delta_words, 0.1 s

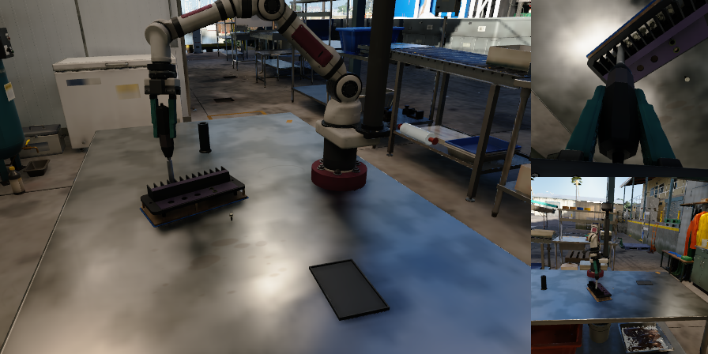R -267 274 930, -3 98 -19, 99 0 -16, 33. Camera 480, -1 40 92, 100 2 0

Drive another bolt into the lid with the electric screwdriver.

R down 2 tipaway 0 close 33
